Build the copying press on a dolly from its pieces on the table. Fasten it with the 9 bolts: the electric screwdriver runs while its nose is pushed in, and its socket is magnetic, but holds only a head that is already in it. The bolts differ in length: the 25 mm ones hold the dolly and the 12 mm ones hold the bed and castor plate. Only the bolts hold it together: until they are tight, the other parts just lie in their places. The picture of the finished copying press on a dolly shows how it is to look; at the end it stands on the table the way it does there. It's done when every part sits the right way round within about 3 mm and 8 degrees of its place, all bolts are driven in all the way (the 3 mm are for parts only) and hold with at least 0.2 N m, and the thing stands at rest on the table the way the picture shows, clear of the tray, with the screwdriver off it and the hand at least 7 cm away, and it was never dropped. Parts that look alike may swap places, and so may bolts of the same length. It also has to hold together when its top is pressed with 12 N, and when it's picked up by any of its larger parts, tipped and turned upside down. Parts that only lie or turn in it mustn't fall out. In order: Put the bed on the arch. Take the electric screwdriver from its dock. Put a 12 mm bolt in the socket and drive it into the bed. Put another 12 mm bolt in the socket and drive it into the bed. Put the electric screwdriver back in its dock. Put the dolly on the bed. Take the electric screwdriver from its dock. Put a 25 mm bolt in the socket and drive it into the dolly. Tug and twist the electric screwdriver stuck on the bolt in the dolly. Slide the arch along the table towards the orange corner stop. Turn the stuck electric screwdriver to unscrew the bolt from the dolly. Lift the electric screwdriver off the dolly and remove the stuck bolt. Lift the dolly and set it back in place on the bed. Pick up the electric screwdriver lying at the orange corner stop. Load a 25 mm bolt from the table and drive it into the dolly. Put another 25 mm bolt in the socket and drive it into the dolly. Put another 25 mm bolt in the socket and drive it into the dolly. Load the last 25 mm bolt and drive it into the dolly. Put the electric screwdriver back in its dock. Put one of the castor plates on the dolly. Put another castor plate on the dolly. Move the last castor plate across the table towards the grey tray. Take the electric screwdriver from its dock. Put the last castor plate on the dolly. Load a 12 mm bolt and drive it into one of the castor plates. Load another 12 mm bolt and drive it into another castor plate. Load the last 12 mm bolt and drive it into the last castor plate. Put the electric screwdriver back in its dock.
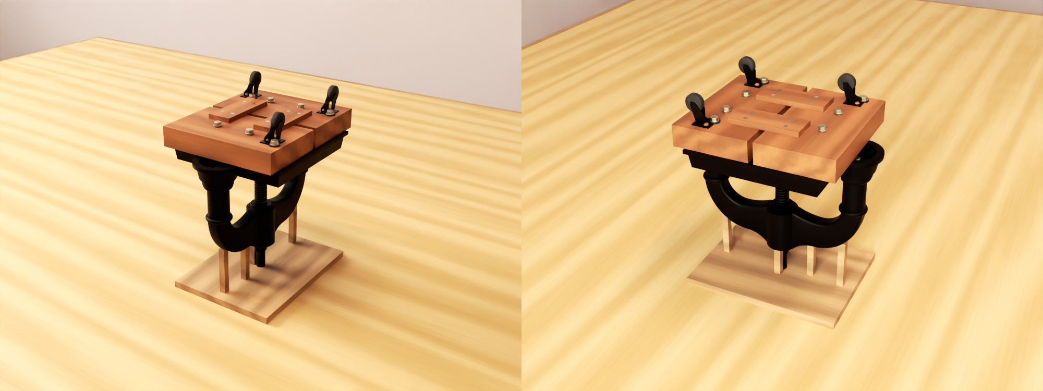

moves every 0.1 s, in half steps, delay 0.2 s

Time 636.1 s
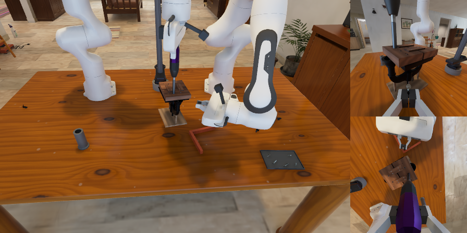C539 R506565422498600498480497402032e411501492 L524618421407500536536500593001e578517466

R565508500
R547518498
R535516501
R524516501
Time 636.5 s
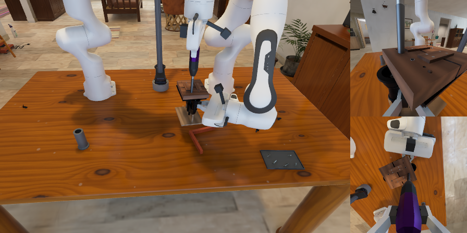C539 R520566421498600498479498402032e418505484 L524618421407500536536500593001e578517466

R514516503
R509514503
hold
hold
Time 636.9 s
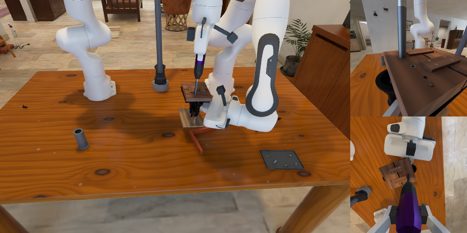C539 R524568421497600498480497402032e421507481 L526619421406497535535500594001e579519464

L487488501
L487488501497500494500
hold
hold
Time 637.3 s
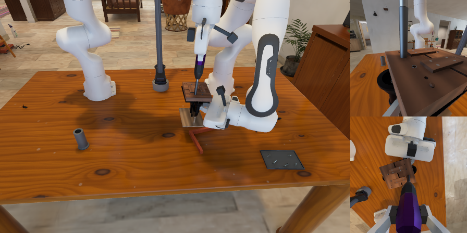C539 R524568421498600498480497402032e420507481 L526619421407497535535500594001e579519464

hold
hold
hold
hold
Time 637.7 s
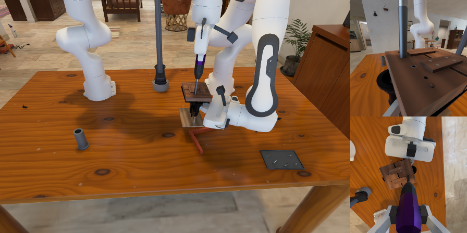C539 R524568421498600498480498402032e420507481 L526619421406497535535501594001e579519464

hold
hold
hold
hold
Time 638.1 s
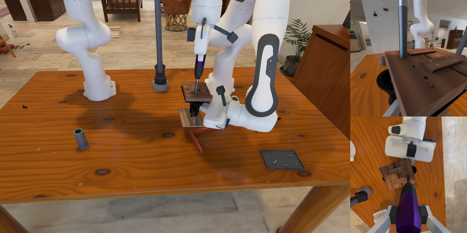C539 R524568421498600498480498402032e420507481 L526619421407497535535500594001e579519464

hold
hold
hold
hold
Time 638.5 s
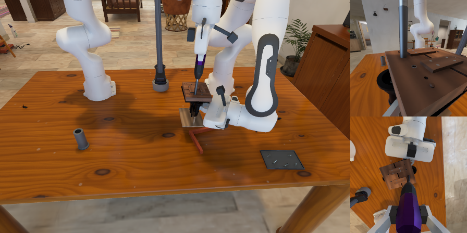C539 R524568421498600498480497402032e420507481 L526619421406497535535501594001e579519464

hold
hold
hold
hold
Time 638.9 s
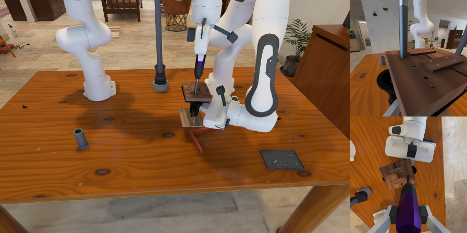C539 R524568421498600498480498402032e420507481 L526619421407497536536500593001e579519464

hold
hold
hold
hold
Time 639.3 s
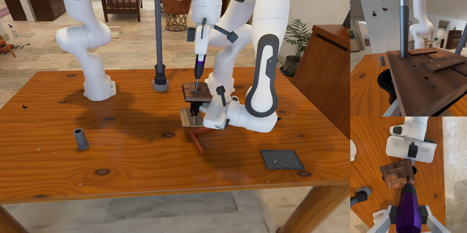C539 R524568421499600498481498402032e420507481 L526619421407497536536500593001e579519464

L490488501
hold
hold
hold
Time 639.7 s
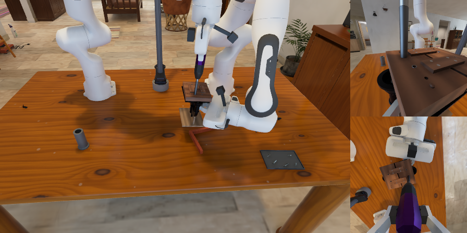C539 R524568421499600498480498402032e420507481 L526619421407497536536500593001e579519464

hold
hold
hold
hold
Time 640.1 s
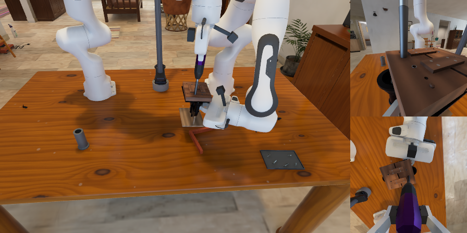C539 R525568421499600498481498402032e420507481 L526619421407497536536500593001e579519464

hold
hold
hold
hold
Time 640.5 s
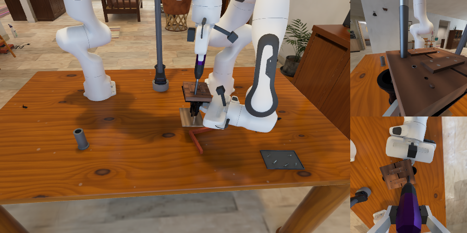C539 R525568421499600498481498402032e420507481 L526619421407497536536500593001e579519464

hold
hold
hold
hold
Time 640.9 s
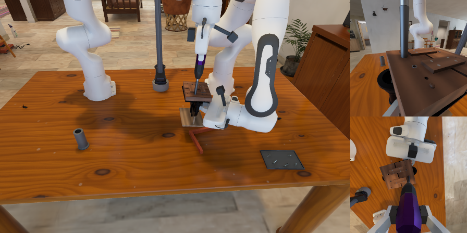C539 R525568421499600498480498402032e420507481 L526619421407497536536500593001e579519464

hold
hold
hold
hold
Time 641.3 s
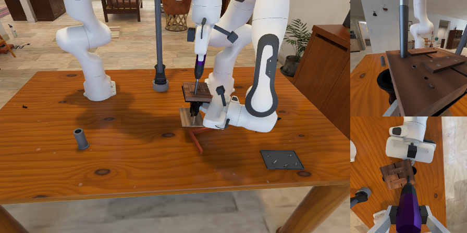C539 R525568421499600498480498402032e420507481 L526619421407497535535500594001e579519464

hold
hold
hold
hold
